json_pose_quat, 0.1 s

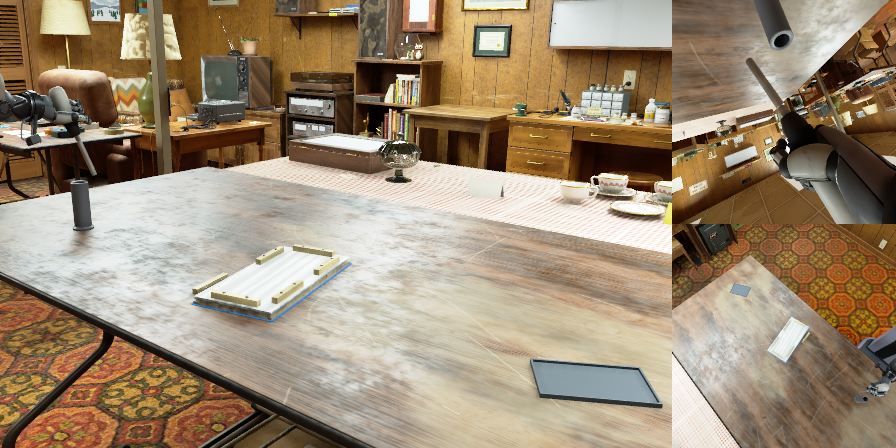R 550 -91 281, 84 -53 13, 54 75 -38, 0, tips 31 55 85, 16 30 59, 5 28 61, -8 28 59. Base. Camera -276 -1390 438, 77 58 -27, 60 -80 1
{"arm": {"position": [0.550, -0.091, 0.281], "rotation": [0.666, 0.056, 0.657, -0.349], "gripper": 0.000, "thumb": [0.031, 0.055, 0.085], "index": [0.016, 0.030, 0.059], "middle": [0.005, 0.028, 0.061], "ring": [-0.008, 0.028, 0.059]}, "base": [0.000, 0.000, 0.000]}

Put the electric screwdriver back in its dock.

{"arm": {"position": [0.545, -0.056, 0.275], "rotation": [0.608, 0.056, 0.725, -0.320], "thumb": [0.028, 0.061, 0.082], "index": [0.017, 0.038, 0.045], "middle": [0.005, 0.036, 0.043], "ring": [-0.008, 0.034, 0.038]}}
